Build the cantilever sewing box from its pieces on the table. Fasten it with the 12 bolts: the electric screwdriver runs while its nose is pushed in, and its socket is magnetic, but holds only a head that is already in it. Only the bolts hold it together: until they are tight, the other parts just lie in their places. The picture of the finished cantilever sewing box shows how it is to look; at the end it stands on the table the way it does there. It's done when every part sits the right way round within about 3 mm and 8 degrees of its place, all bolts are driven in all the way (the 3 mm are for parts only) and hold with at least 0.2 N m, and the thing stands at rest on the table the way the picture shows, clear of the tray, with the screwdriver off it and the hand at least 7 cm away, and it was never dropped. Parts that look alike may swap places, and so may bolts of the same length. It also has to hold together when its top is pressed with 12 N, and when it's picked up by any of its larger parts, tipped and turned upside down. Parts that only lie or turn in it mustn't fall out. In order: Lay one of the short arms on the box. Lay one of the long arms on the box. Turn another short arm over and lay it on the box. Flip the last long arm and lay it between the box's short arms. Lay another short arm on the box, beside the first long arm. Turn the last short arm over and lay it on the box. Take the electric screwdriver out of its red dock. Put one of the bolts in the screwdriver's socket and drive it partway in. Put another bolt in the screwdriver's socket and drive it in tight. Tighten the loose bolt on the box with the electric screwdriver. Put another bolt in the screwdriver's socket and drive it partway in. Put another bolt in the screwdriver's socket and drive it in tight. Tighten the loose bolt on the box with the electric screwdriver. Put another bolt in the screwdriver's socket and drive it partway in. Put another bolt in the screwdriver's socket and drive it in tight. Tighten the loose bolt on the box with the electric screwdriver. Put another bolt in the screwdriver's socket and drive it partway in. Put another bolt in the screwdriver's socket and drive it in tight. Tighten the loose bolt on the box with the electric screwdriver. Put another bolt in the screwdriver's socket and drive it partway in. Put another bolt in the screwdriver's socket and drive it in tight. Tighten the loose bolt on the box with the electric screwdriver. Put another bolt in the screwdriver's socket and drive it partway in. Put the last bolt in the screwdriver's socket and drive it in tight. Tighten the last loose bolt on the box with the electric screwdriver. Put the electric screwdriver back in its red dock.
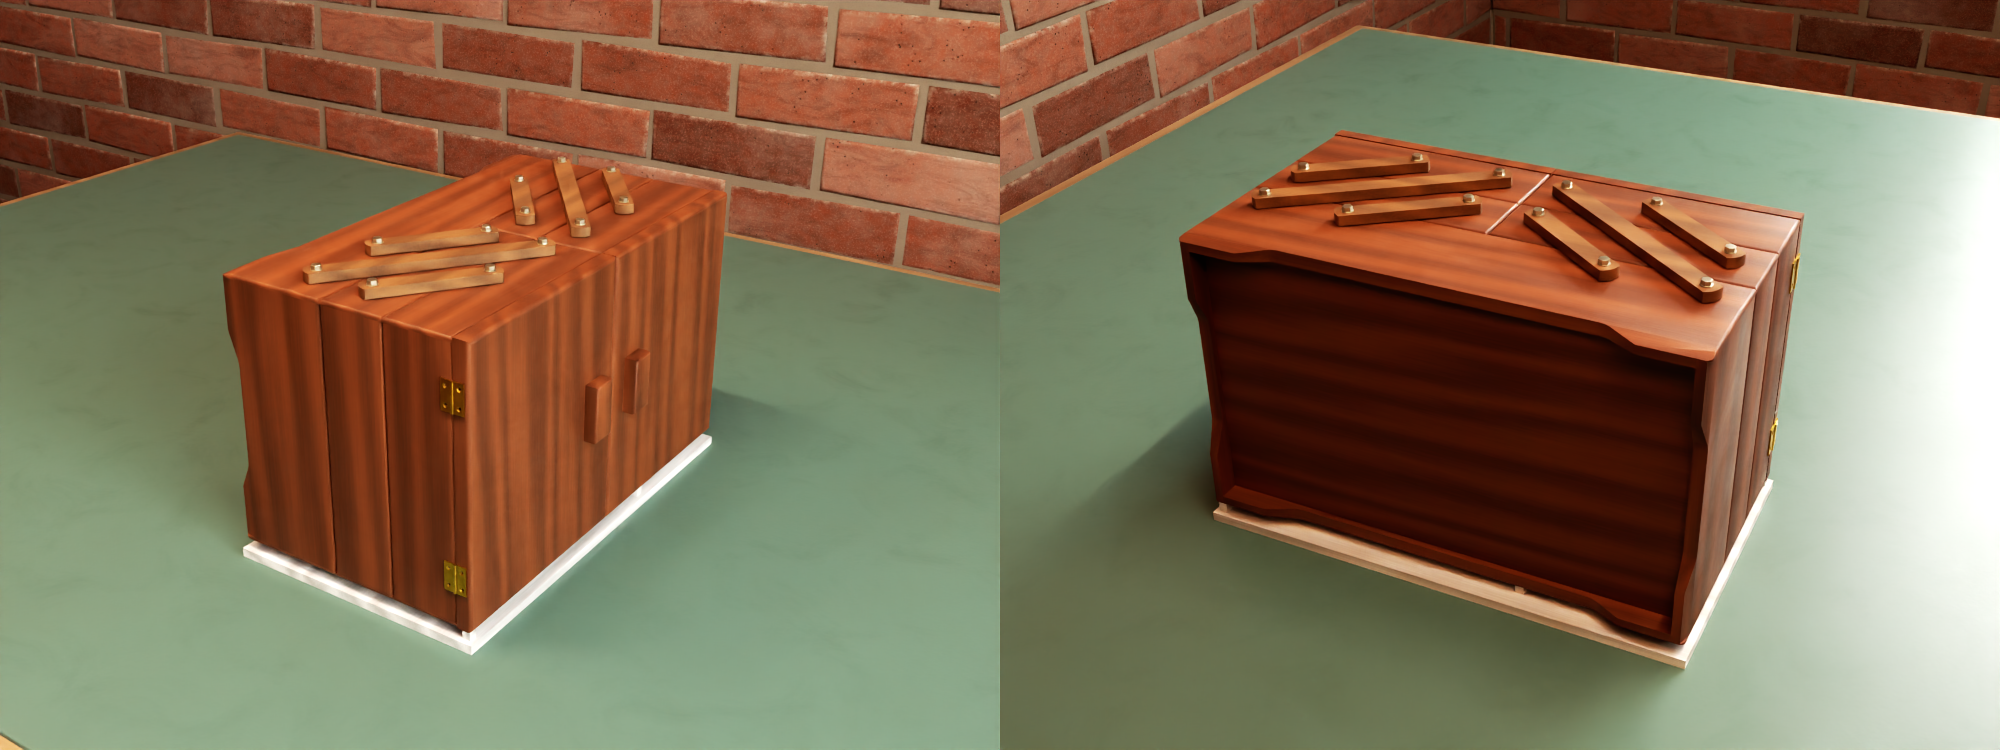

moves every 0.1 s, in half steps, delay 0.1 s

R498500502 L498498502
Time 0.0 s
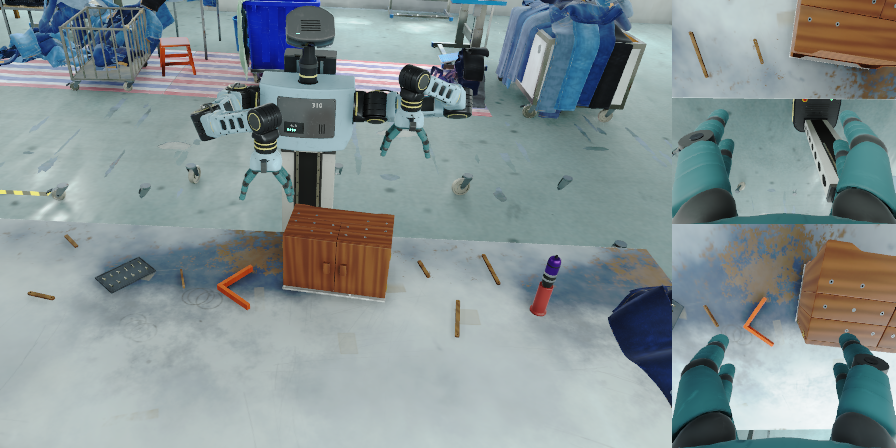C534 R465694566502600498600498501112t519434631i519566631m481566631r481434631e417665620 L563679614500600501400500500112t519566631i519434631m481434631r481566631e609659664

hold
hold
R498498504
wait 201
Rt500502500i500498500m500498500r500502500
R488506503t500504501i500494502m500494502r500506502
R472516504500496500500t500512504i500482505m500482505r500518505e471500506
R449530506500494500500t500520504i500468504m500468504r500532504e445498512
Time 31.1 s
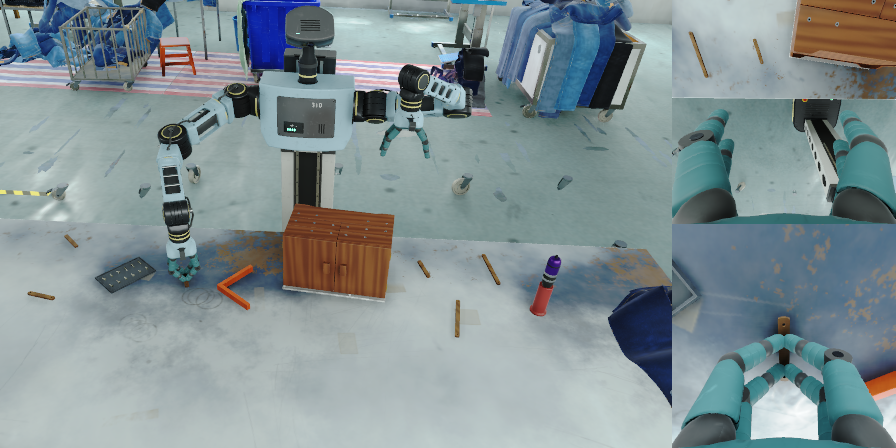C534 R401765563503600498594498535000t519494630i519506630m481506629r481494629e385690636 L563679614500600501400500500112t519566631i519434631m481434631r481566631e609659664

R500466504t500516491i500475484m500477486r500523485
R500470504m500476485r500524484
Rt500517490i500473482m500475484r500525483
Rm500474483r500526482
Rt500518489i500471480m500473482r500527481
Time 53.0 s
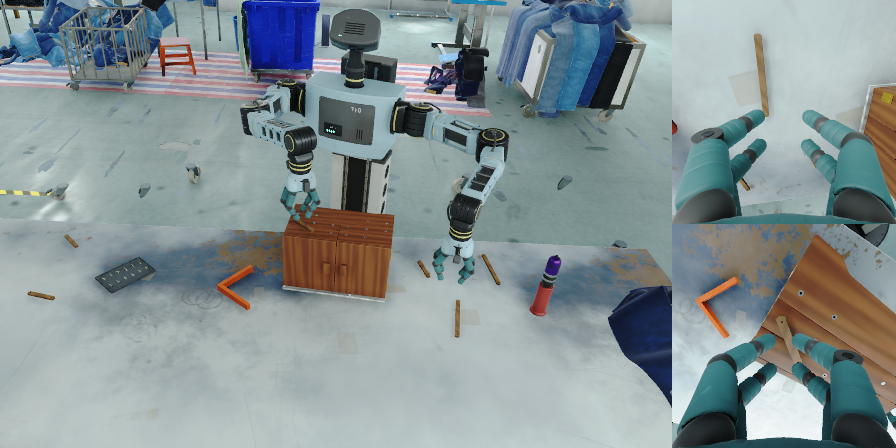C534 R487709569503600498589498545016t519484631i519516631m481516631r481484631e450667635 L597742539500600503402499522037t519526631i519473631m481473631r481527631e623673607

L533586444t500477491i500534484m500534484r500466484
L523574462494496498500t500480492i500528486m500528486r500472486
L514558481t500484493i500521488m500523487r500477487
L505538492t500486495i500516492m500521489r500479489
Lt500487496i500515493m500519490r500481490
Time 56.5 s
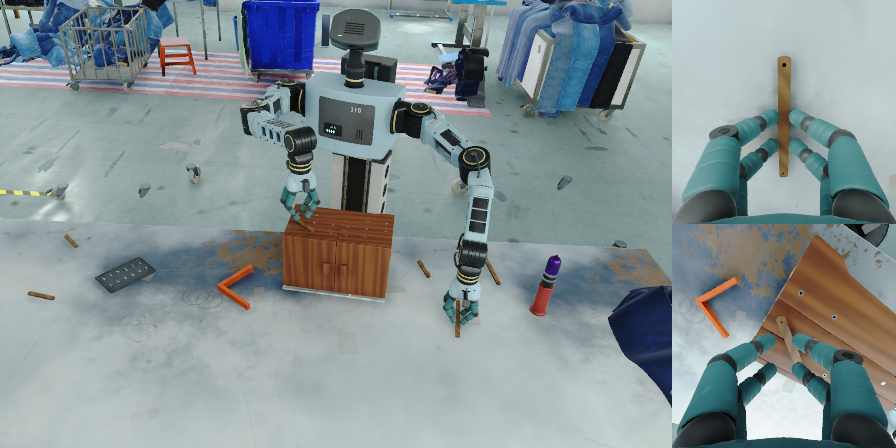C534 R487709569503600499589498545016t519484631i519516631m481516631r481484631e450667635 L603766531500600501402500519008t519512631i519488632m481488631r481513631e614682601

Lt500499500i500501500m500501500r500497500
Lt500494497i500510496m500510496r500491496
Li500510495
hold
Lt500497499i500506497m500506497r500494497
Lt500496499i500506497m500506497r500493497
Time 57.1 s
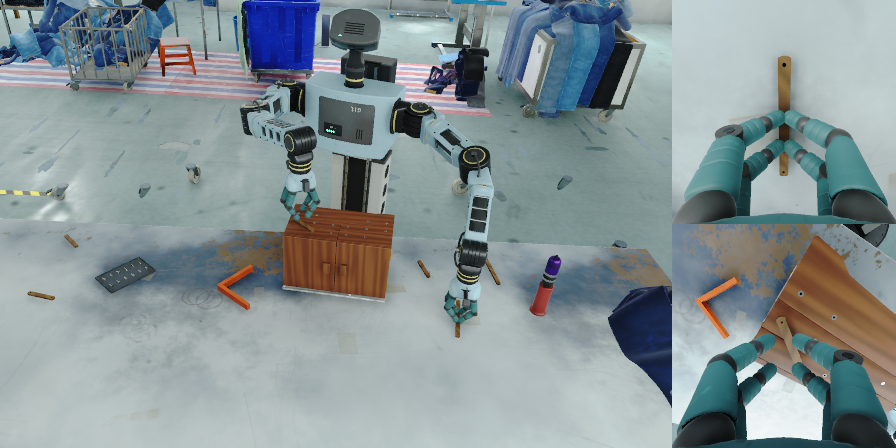C534 R487709569503600498589498545016t519484631i519516631m481516631r481484631e450667635 L603766531500600501402500519000t519506629i519494629m481494629r481506629e614682601

Li500508497m500508497r500492497
Lt500495498i500509496m500509496r500491496
Lt500494497i500510495m500510495r500490495
Li500511495m500511495r500489495
Lt500493497i500513494m500512494r500488494
Li500514493m500514493r500486493
L498500504t500492496i500515492m500515492r500485492
L498498504t500491496i500516492m500516492r500484492
L498494504t500490495i500517491m500517491r500483491
L500490504t500489495i500518490m500518490r500482490
L500484504t500488494i500519489m500519489r500481489
L500478502i500520488m500520488r500480488
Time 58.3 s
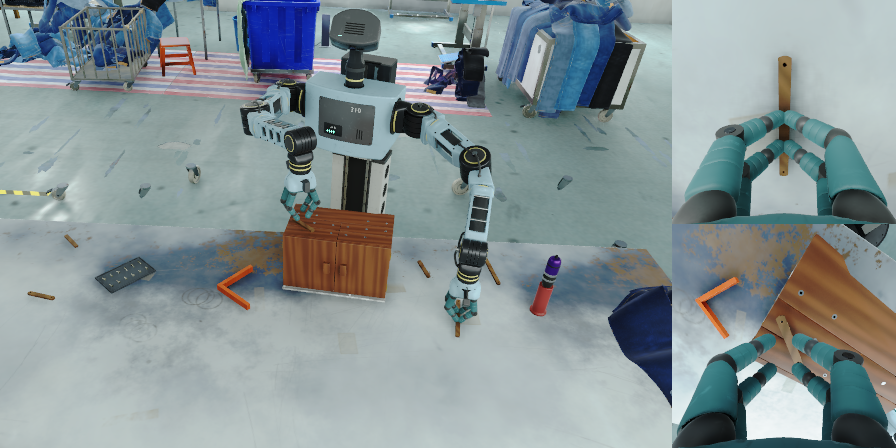C534 R487709569503600499589498545016t519484631i519516631m481516631r481484631e450667635 L603765531500600501402500519000t519506629i519494629m481494630r481506629e615682601

L498474502t500487493i500521487m500521487r500479487e500486498
L498468502t500486492i500522486m500522486r500478486
L498468502t500485492i500523485m500523485r500476485
Li500524484m500524484
Lt500484491i500526483m500525483r500475483
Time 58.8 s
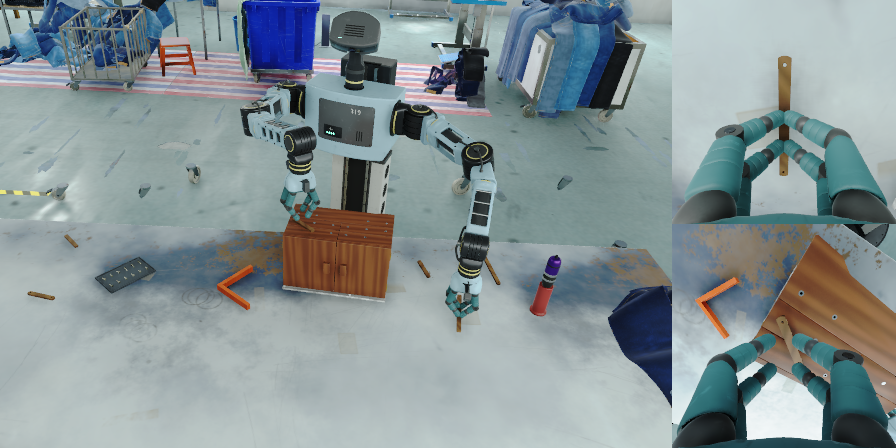C534 R487709569503600499589498545016t519484631i519516631m481516631r481484631e450668635 L603760531500600501402500519000t519506629i519494629m481494629r481506629e616679602

Lt500483490m500526482r500474482
Li500527482m500527482r500473482
Lt500482489i500528480m500528480r500472480
Lt500481489i500529480m500529480r500471480
Lt500480488i500530478m500530478r500470478
Li500531477m500531477r500469477
Lt500479487i500532476m500532476r500468476
Li500533475m500533475
Lt500478486i500533474m500533474r500467474
L498494504t500477485i500534473m500534473r500466473
R493498511500492500500 L493480507500502500500
R487496517500484500500 L489462511500506500500
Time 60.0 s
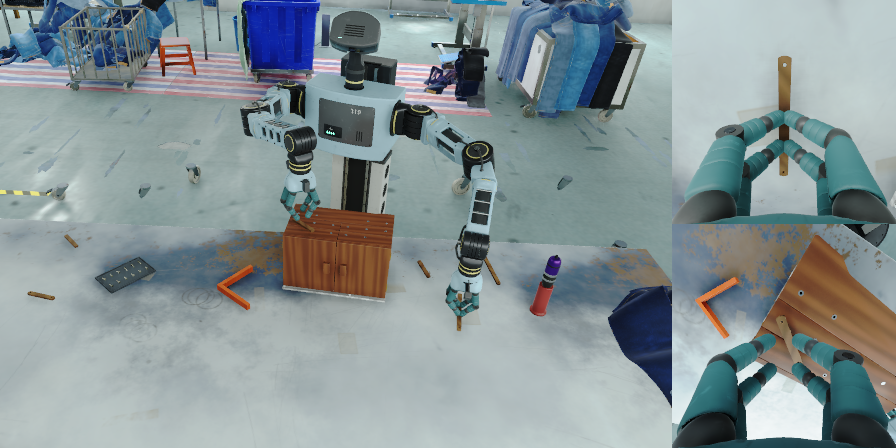C534 R487709569503600499589498546016t519484631i519516631m481516631r481484631e450668636 L603759531500600501402500519000t519506629i519494629m481494630r481506629e616678602

R478494524500478500500 L485450513500510500500
R474494528500474500500 L483444513500512500500
R469492534500468500500 L483442515500512500500
R465492537500460500500 L483442515500512500500
R459488541500454500500 L483440515500512500500
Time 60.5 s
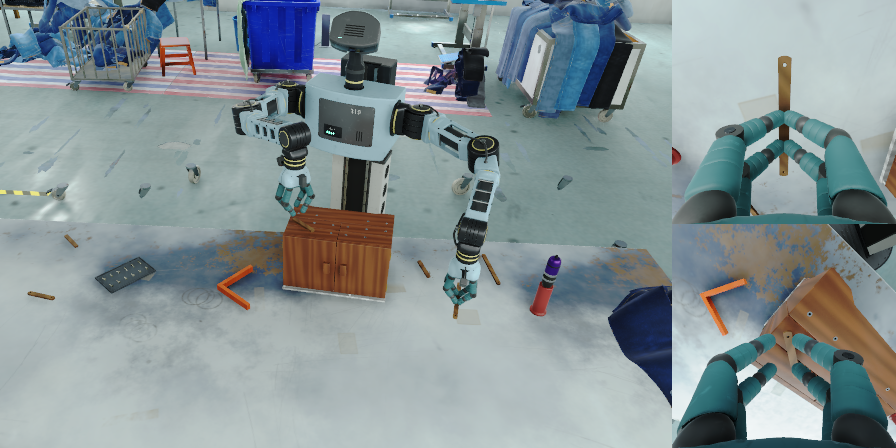C534 R482708575503600499578498563016t519484631i519516631m481516631r481484631e441668639 L600748533500600501404500527000t519506629i519494629m481494630r481506629e620674605

R452488544502450500500 L483440515500514500500
R448486548502448500500e443494532 L483440513500514500500
R448488552502446500500e441484537 L481440513502514500500
R447488556502444500500 L481440513502512500500
R447490556502442500500 L479442514502512500500
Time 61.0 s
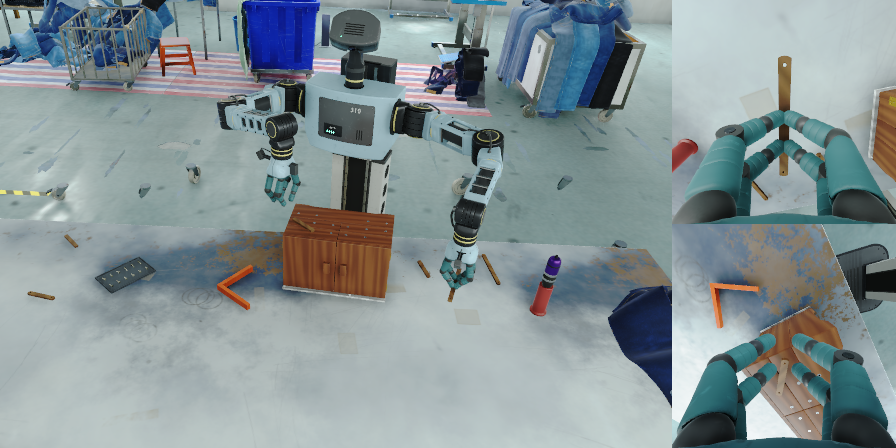C534 R471706584503600500548499587016t519484631i519516631m481516631r481484631e428667646 L596735535500600501407500536000t519506629i519494629m481494630r481506629e622670606

R448490554502442500500 L479440514500512500500
R448490554502442500500 L479440514500512500500
R448488554502442500500e454486550 L477440514500514500500
R450486554502442500500 L474440518500514500500e498486500
R448484552500442500500 L470440522500516500500
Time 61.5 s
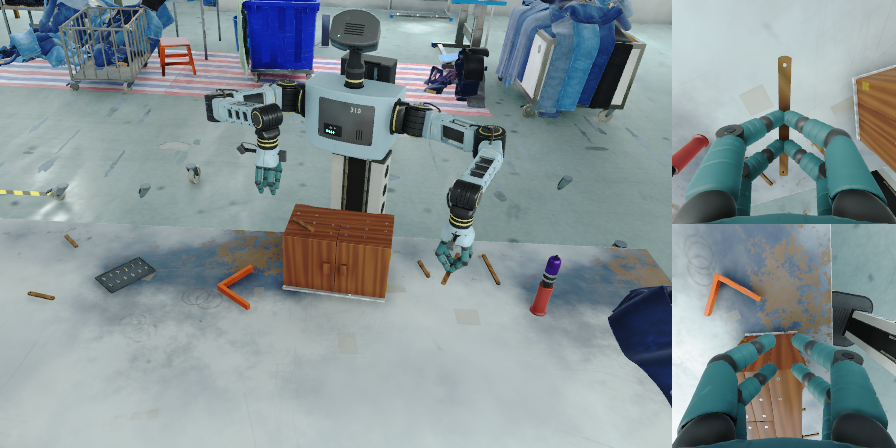C534 R461704595502600501508499600016t519484631i519516631m481516631r481484631e417665656 L592723538500600501411500545000t519506629i519494629m481494630r481506629e623667608

R448484552500442498500 L464440523500518500500
R446488552502444498500 L453444530502520500500
R446488552502444500500 L439444535502522500500
R446488552502444500500 L426452544502524500500
R446486552502442500500 L418460552500524500500
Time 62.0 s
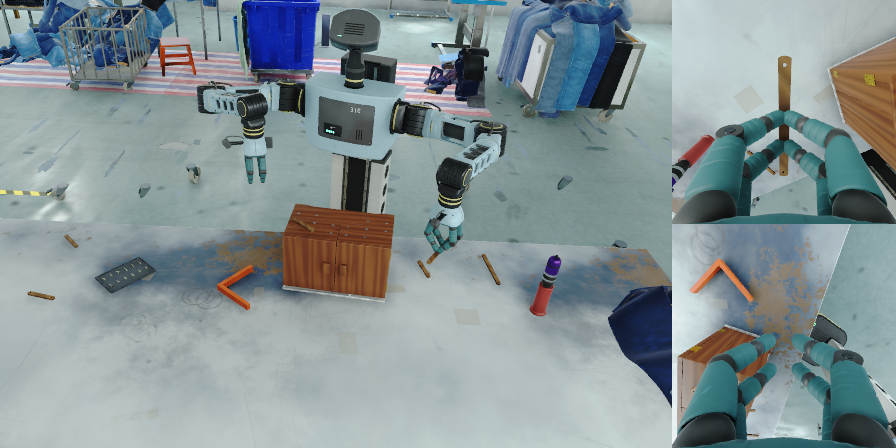C534 R450701605502600502466499594016t519484631i519516631m481516631r481484631e409665668 L582712544501600501418500558000t519506629i519494629m481494630r481506629e623663608

R448486554500442500500 L413472557500524500500
R448486554500442500500 L411482559500524500500
R448488554500442500500 L407490559502524502500e477486486
R448488552502444500500 L407496557502524502500
R450490550502446502500 L405498557502522502500
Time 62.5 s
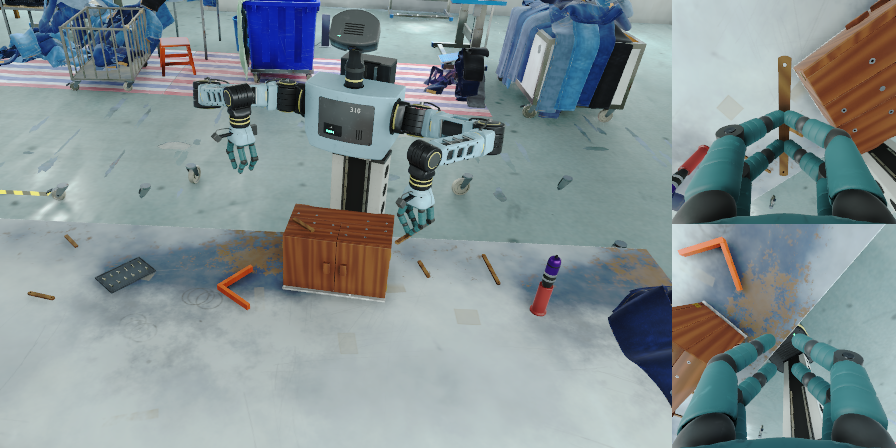C534 R439698616502600502431499572016t519484631i519516631m481516631r481484631e403667680 L563708555501600500430500571000t519506629i519494629m481494630r481506629e619661606

R454488549502450502500 L407500557502522500500
R458490543500454500500 L407498557502522500500
R463490539500458500500 L409496557500522502500
R469492534500464500500 L411496557500522502500
R476492528502470500500 L417502556500522502500e452484478
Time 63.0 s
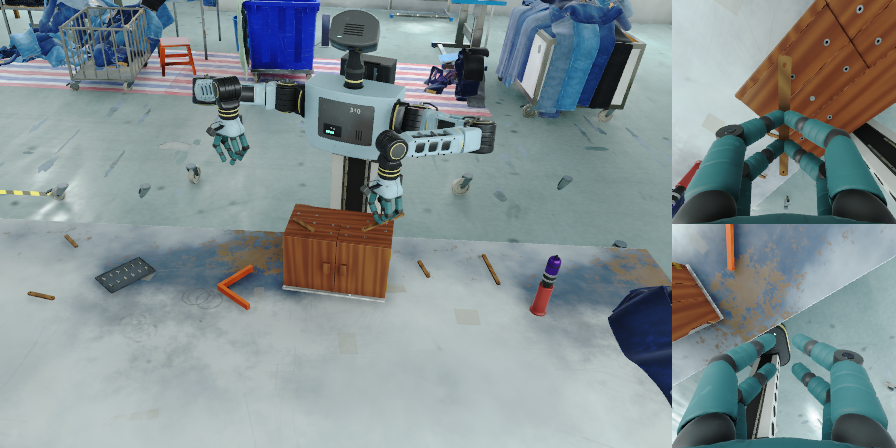C534 R430696625500600502411499545016t519484631i519516631m481516631r481484631e401668691 L543707567501600500442500581000t519506629i519494629m481494630r481506629e611659601

R482494523502476500500 L437514541502518502500
R486494519500482500500 L460524527502514502500
R491498513500488500500 L481522513
L496512506500504500500
hold
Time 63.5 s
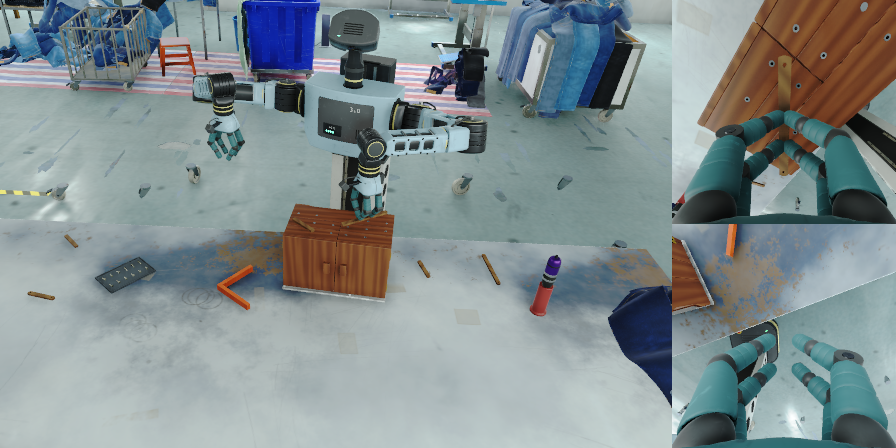C534 R427695628500600503406499533016t519484631i519516631m481516631r481484631e400668695 L534711572501600501450499587000t519506629i519494629m481494630r481506629e606658598

R502498502
hold
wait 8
L504506494
L511516483500502500500
L514524479
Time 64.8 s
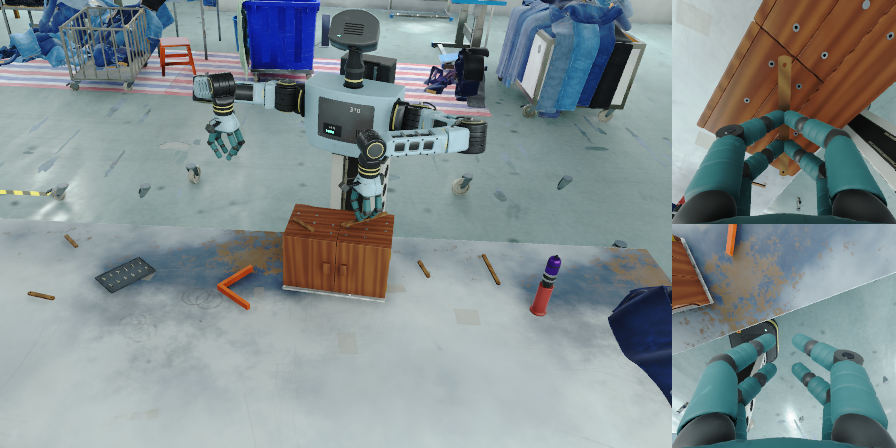C534 R427695628500600503406499533016t519484631i519516631m481516631r481484631e400668695 L535712571501600501450500587000t519506629i519494629m481494630r481506629e606658598

L511528483
L507522493
L504514498
hold
L502500502
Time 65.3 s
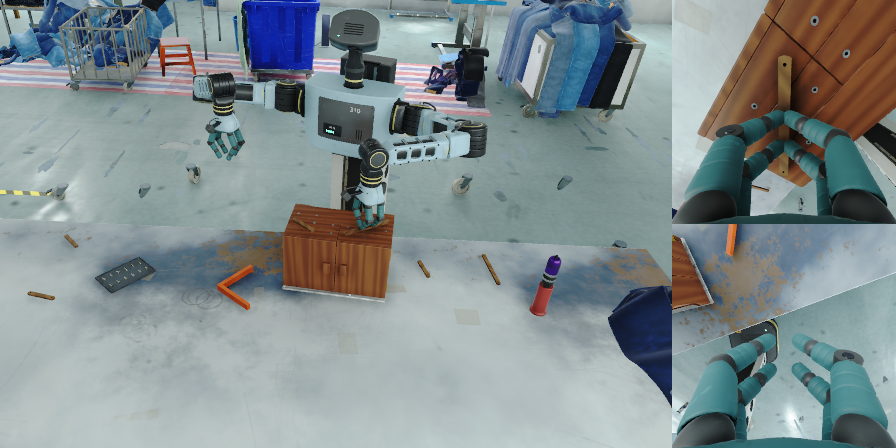C534 R427695628500600503406499533016t519484631i519516631m481516631r481484631e400668695 L536716569501600501451500587000t519506629i519494629m481494630r481506629e606660598

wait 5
L500500500
L500502500
hold
L502502502
L502502502
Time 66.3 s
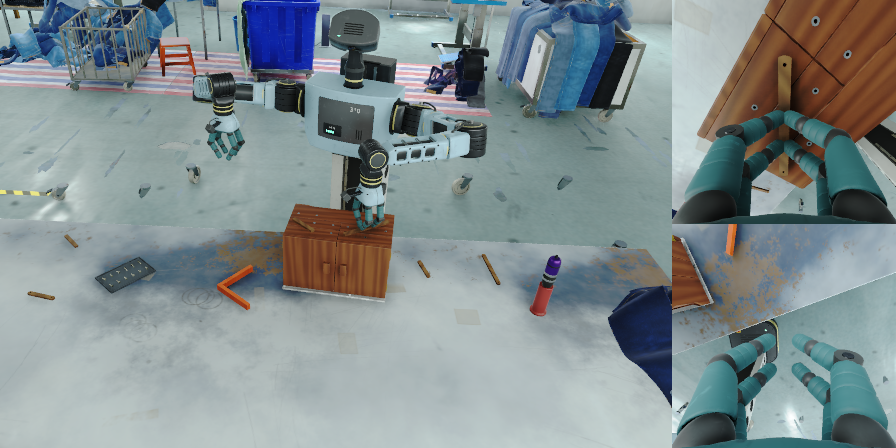C534 R427695628500600503406499533016t519484631i519516631m481516631r481484631e400668695 L536717569501600501451500587000t519506629i519494629m481494630r481506629e606660598

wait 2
Lt500484490i500526482m500526482r500474482
Lt500498498i500507495m500507495r500493495
Lt500508502i500492501m500492501r500508501
Lt500509502i500490502m500490502r500509502
hold
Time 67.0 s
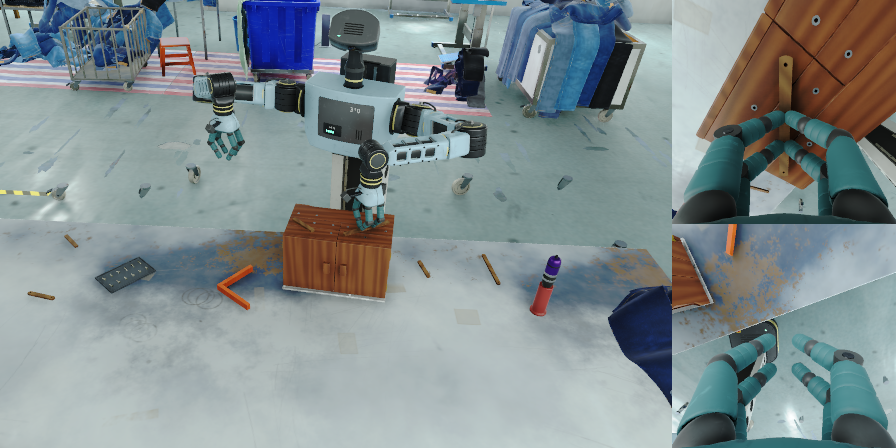C534 R427695628500600503406499533016t519484631i519516631m481516631r481484631e400668695 L536717569501600501451500587005t519512630i519490630m481490630r481511630e606660598

Lt500504501
hold
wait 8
L502492500r500501500
L500478500
L496464500t500501500i500499500m500499500r500502500
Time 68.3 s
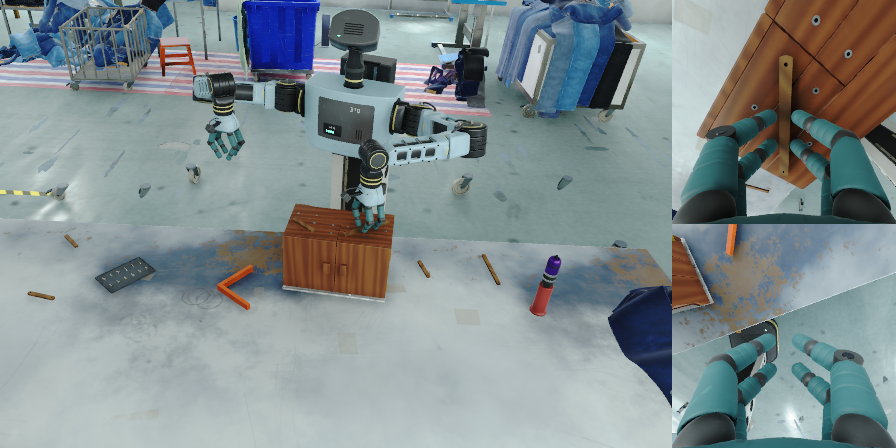C534 R427695628500600503406499533016t519484631i519516631m481516631r481484631e400668695 L536716568501600501451500587014t519515631i519485631m481485631r481515631e606660598

L494456500r500501500
L494462500i500499500
L496476500
hold
hold
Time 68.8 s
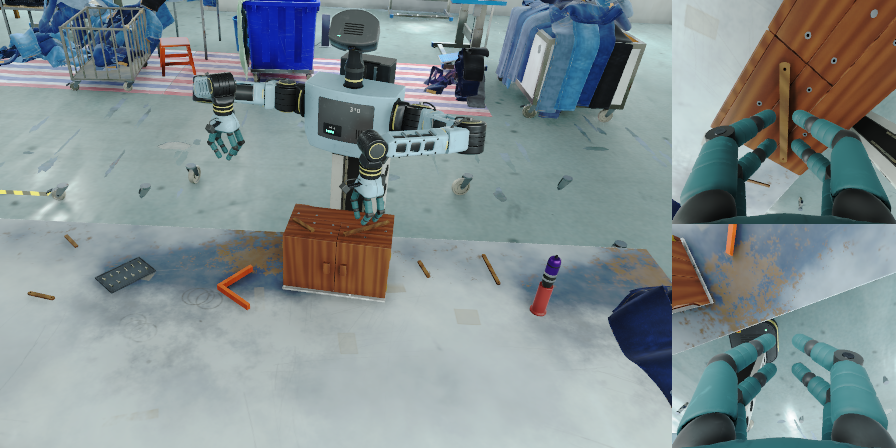C534 R427695628500600503406499533016t519484631i519516631m481516631r481484631e400668695 L535709568501600501451500587016t519516631i519484631m481484631r481516631e605658598

hold
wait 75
B497503500
B489511500
B478522500
B469532500
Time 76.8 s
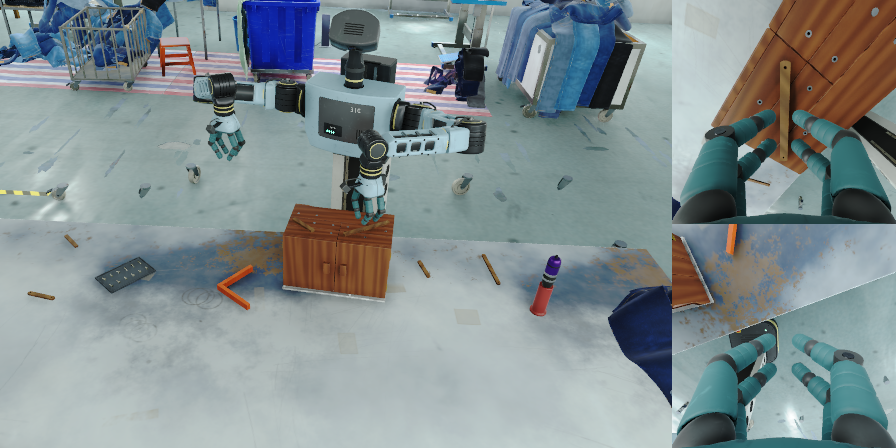C534 R429696629501600503406500533016t519484631i519516631m481516631r481484631e406668697 L538709569502600501451500587016t519516631i519484631m481484631r481516631e611658601

B463538500
R508496503500500502500 B460541499
L498500500 B461540499
B466535500
B473528500
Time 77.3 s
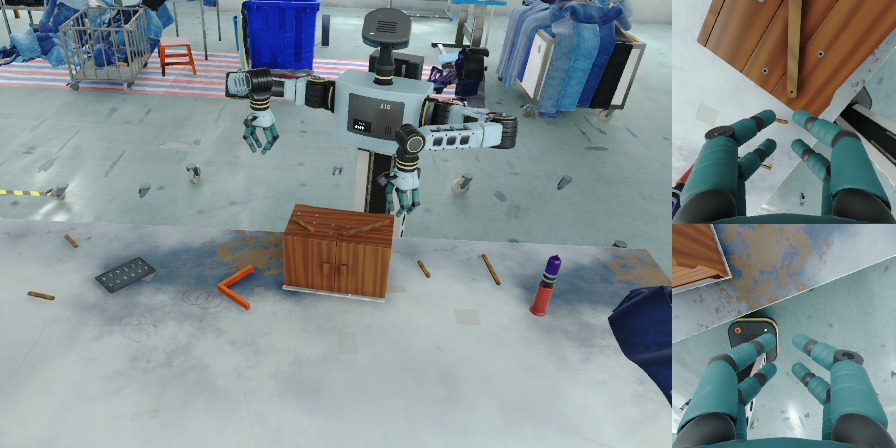C534 R457695642499600503406498533016t519484631i519516631m481516631r481484631e432668709 L566709581501600501451500587016t519516631i519484631m481484631r481516631e637658612

B483518500
hold
hold
hold
hold
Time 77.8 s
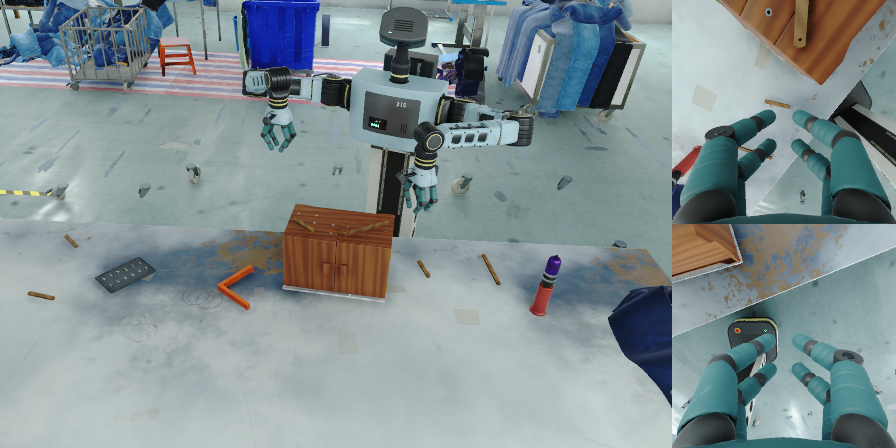C534 R464696644500600503406499533016t519484631i519516631m481516631r481484631e438668711 L573709584501600501451500587016t519516631i519484631m481484631r481516631e642658614

hold
hold
hold
hold
hold
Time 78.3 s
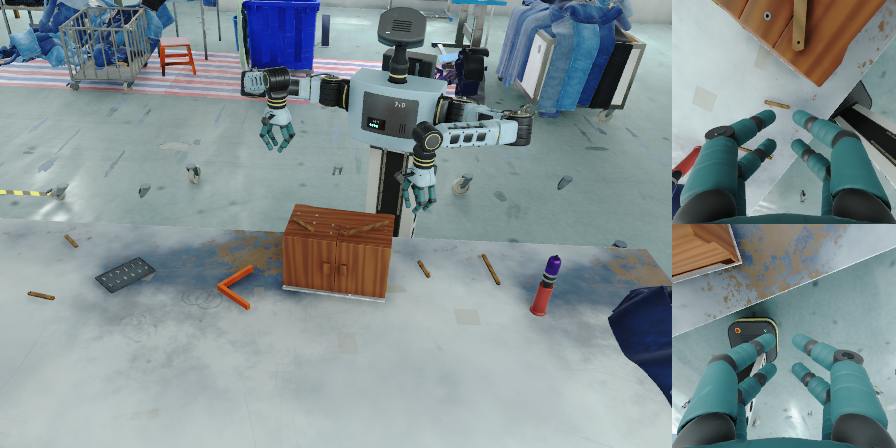C534 R465695645500600503406499533016t519484631i519516631m481516631r481484631e438668711 L573709584501600501451500587016t519516631i519484631m481484631r481516631e642658614

hold
hold
hold
hold
hold
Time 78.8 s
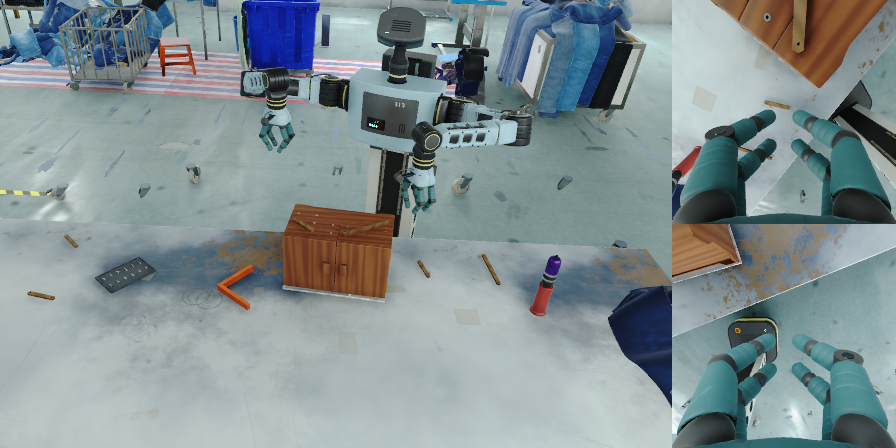C534 R465695645500600503406499533016t519484631i519516631m481516631r481484631e438668711 L573709584501600501451500587016t519516631i519484631m481484631r481516631e642658614

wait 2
L514500505500494500500
L534502507500484500500
L555516510500464500500
L571536512500446500500
L567566511500428500500
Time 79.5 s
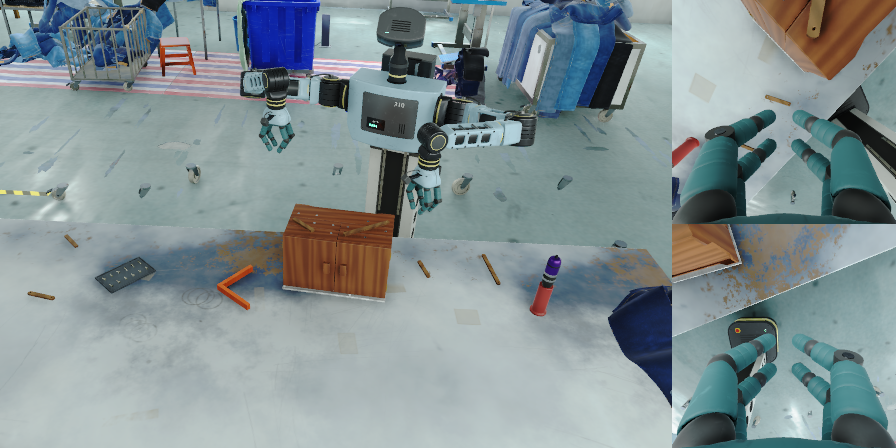C534 R465695645500600503406499533016t519484631i519516631m481516631r481484631e438668711 L580712586501600501437500578016t519516631i519484631m481484631r481516631e649660617

L552592508500416500500
L530612506500410500500
L514624505500410500500e504532498
L506628502500410500500
L504628502500410500500
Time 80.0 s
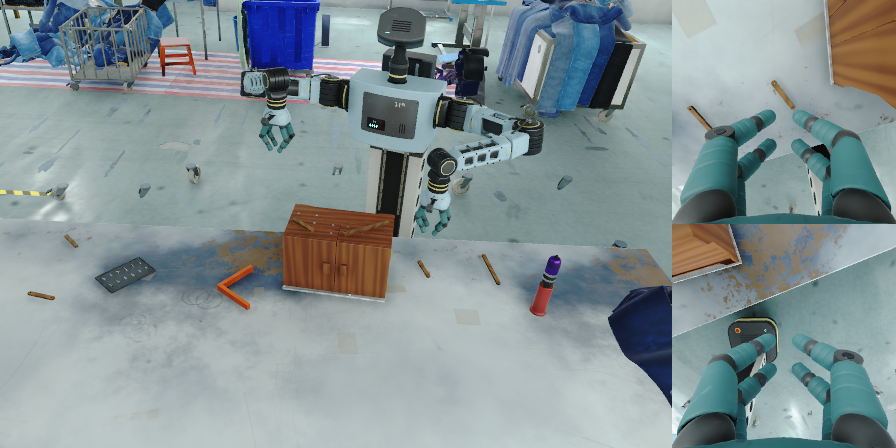C534 R465695645500600503406499533016t519484631i519516631m481516631r481484631e438668711 L586734587500600501403500525017t519516631i519484631m481484631r481516631e654667619

L504622502498416500500
L502614502498426500500
L502596502498446500500
L502574502498466502500
L502548500498482502500
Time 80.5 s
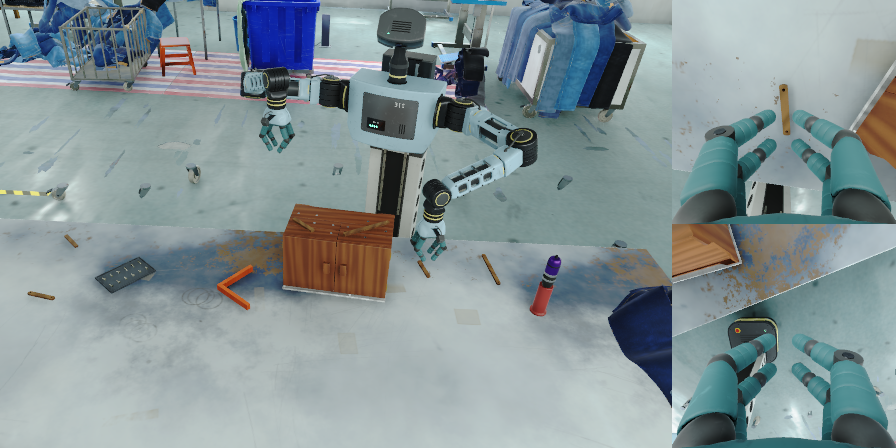C534 R465695645500600503406499533016t519484631i519516631m481516631r481484631e438669711 L586757587500600501403500476017t519516631i519484631m481484631r481516631e651675616

hold
hold
hold
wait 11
L502500502
L500512502
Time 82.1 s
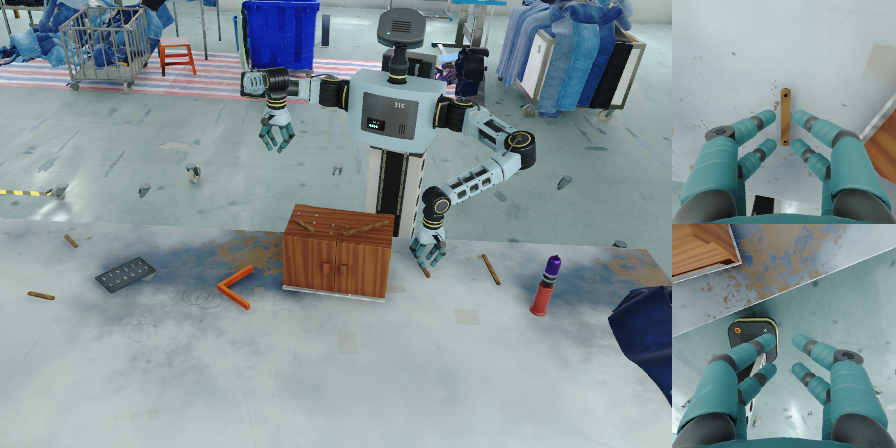C534 R465695645500600503406499533016t519484631i519516631m481516631r481484631e438669711 L586760586499600501404500473017t519516631i519484631m481484631r481516631e651676616

L498528502
L498534502
L500532502
L502520502
hold
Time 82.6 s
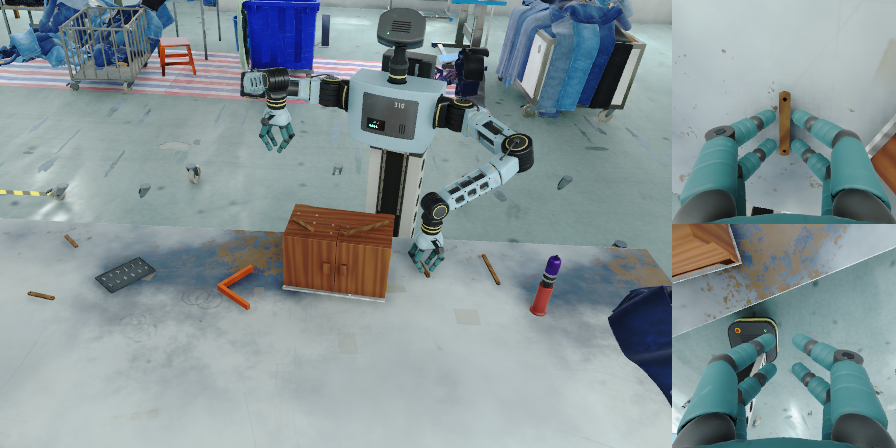C534 R465695645500600503406499533016t519484631i519516631m481516631r481484631e438669711 L586766586500600501404500473017t519516631i519484631m481484631r481516631e649678615

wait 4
Lm500499500
Lt500495500i500505500m500505500r500495500
hold
Lt500495500i500505500m500505500r500495500
Lt500495500i500505500m500506500r500495500
